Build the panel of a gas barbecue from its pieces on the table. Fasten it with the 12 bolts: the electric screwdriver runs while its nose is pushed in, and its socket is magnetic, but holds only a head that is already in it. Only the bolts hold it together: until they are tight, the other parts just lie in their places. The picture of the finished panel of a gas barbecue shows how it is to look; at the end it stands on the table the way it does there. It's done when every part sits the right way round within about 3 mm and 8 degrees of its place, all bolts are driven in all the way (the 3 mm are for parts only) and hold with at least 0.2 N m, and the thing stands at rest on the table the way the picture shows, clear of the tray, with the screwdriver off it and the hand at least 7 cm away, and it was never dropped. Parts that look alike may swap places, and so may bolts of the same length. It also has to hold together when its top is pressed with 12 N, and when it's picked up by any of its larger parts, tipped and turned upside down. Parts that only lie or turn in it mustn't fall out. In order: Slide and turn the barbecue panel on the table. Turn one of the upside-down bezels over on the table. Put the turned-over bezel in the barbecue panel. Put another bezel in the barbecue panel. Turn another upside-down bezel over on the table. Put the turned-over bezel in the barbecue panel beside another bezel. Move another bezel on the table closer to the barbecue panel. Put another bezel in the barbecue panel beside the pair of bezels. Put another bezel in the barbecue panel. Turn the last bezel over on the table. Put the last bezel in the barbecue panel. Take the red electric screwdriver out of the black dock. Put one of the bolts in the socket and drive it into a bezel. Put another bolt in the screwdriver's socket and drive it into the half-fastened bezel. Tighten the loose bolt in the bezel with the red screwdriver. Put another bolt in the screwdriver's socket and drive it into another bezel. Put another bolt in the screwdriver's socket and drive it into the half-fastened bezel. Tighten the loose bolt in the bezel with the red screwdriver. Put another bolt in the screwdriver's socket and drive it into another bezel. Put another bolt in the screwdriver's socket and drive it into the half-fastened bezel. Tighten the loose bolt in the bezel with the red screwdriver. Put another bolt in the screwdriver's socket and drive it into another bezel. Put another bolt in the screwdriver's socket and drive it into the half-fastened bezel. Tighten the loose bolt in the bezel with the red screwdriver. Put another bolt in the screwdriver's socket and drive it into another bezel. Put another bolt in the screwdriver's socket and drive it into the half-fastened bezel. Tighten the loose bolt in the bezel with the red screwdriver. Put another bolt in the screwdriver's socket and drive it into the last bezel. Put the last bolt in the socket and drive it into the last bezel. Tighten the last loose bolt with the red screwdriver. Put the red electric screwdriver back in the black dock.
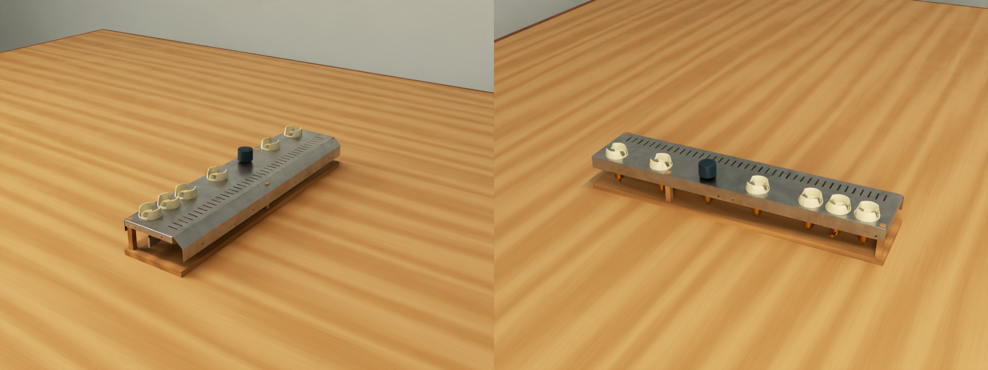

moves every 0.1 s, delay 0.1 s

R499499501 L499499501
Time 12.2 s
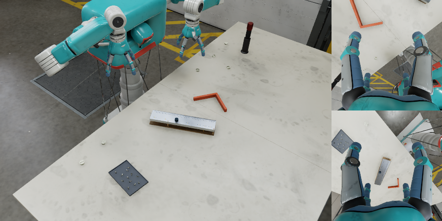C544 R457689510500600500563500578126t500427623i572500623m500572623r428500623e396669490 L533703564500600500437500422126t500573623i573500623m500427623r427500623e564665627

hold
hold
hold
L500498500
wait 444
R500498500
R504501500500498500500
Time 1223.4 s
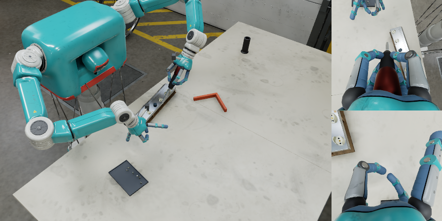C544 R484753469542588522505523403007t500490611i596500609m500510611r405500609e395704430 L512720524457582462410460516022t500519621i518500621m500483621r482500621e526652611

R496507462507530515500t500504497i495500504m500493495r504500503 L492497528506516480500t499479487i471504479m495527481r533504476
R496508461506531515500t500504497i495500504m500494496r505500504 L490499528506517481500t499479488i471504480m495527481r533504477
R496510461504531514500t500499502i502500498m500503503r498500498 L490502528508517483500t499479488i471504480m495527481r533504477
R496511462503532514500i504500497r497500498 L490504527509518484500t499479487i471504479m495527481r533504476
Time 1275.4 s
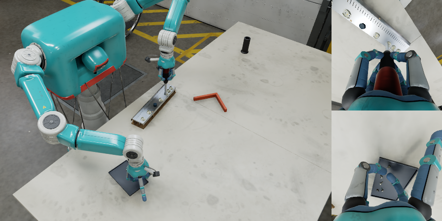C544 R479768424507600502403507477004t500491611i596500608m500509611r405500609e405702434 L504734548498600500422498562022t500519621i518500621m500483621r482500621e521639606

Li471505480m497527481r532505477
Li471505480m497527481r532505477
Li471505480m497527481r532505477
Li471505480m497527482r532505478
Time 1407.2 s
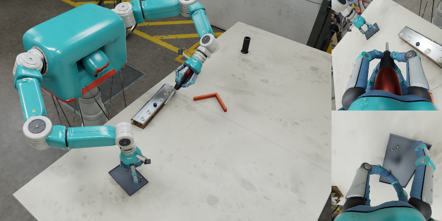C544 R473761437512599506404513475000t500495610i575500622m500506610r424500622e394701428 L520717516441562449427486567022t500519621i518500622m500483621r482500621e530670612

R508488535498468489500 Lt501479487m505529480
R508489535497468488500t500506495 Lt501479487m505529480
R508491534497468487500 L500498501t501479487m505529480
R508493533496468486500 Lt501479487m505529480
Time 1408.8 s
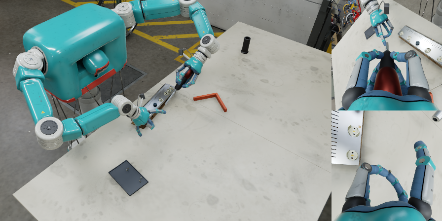C544 R489754489553580529546501411000t500495609i575500622m500506610r424500622e401707432 L520718516441562449427486567022t500519621i518500622m500483621r482500621e531671612

L483517486t501479487m505529480
L483515487t501479487m505529480
L487511491t501479487m505529480
L491506495t501479487m505529480
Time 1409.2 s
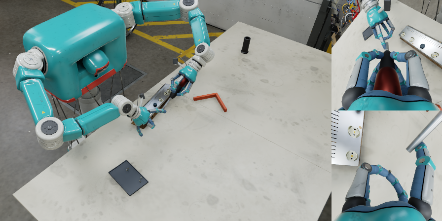C544 R489754489554579529547500412000t500495609i575500622m500506610r424500622e401707432 L514726510441562449427486567022t500519621i518500622m500483621r482500621e531675607

L495501498t501479487m505529480
Lt501479487m505529480
Lt501479487m505529480
Lt501479487m505529480
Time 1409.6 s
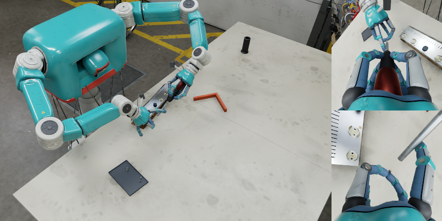C544 R489754489554579529547500412000t500495609i575500622m500506610r424500622e401707432 L512728509441562449427486567022t500519621i518500622m500483621r482500621e531676605

Lt501479487m505529480
Lt501479487m505529480
Lt501479487m505529480
Lt501479487m505529480
Lt501479487m505529480
Lt501479487m505529480
Lt501479487m505529480
Lt501479487m505529480
Lt501479487m505529480
Lt501479487m505529480
Lt501479487m505529480
Lt501479487m505529480
Lt501479487m505529480
Lt501479487m505529480
Lt501479487m505529480
Lt501479487m505529480
Lt501479487m505529480
Lt501479487m505529480
Lt501479487m505529480
Lt501479487m505529480
Lt501479487m505529480
Lt501479487m505529480
Lt501479487m505529480
Lt501479487m505529480
Lt501479487m505529480
Lt501479487m505529480
Lt501479487m505529480
Lt501479487m505529480
Lt501479487m505529480
Lt501479487m505529480
Rm500488490 Lt501479487m505529480
Lt501479487m505529480
Lt501479487m505529480
Lt501479487m505529480
Lt501479487m505529480
Lt501479487m505529480
Lt501479487m505529480
Lt501479487m505529480
Rt500506496 Lt501479487m505529480
Lt501479487m505529480
Lt501479487m505529480
Lt501479487m505529480
Lt501479487m505529480
Lt501479487m505529480
Lt501479487m505529480
Lt501479487m505529480
Lt501479487m505529480
Lt501479487m505529480
Lt501479487m505529480
Lt501479487m505529480
Lt501479487m505529480
Lt501479487m505529480
Lt501479487m505529480
Lt501479487m505529480
Lt501479487m505529480
Lt501479487m505529480
Lt501479487m505529480
Lt501479487m505529480
Lt501479487m505529480
Lt501479487m505529480
Lt501479487m505529480
Lt501479487m505529480
Lt501479487m505529480
Lt501478487m505529480
Lt501478487m505529480
Lt501479487m505529480
Lt501479487m505529480
L499499500t501479487m505529480
L497500498t501478487m505529480
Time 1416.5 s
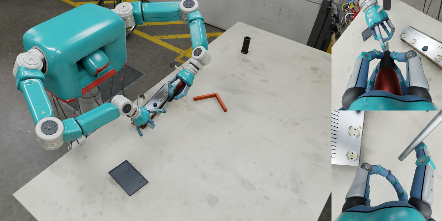C544 R489754489554579529547500412000t500495610i575500622m500506610r424500622e401707432 L512728509441562449427486567022t500519621i518500622m500483621r482500621e531676605

L495502496t501478487m505529480e500499494
L493504494t501478487m505529480
L492505494t501479487m505529480
Rm500488489 L493505495t501478487m505529480
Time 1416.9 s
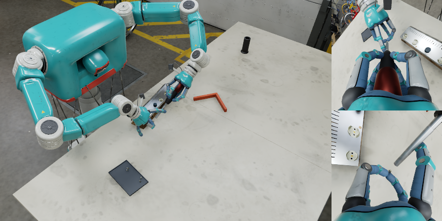C544 R489754489554579529547500412000t500495610i575500622m500506610r424500622e401706432 L509730507441562449427486567022t500519621i518500622m500483621r482500621e531676603

L495502497t501478487m505529480
R499497501 L497500499t501478487m505529480
Lt501478487m504529480
Lt501478487m504529480
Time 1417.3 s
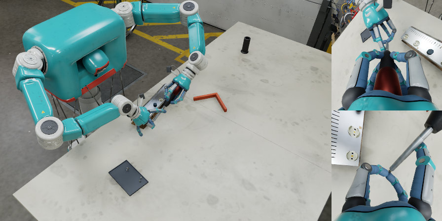C544 R489753489554579529547500412000t500495610i575500622m500506610r424500622e401706432 L508732505441562449427486567022t500519621i518500622m500483621r482500621e531677601

Lt501478487m504529480
Lt501478487m504529480
Lt501478487m504529480
Lt501478487m504529480
Lt501478487m504529480
Lt501478487m504529480
Lt501478487m504529480
Lt501478487m504529480
Lt501478487i468501478m504529480
Lt501478487i468501478m504529480
Lt501478487m504529480
Lt501478487m504529480
Lt501478487m504529480r532501477
Lt501478487m504529480r532501477
Lt501478487m504529480r531501477
L498498500t501478487m504529480r532501477
L497500499t501478487m504529480r532501477
L497501498t501478487m504529480r532501477
L497502498t501478487m504529480r532501477
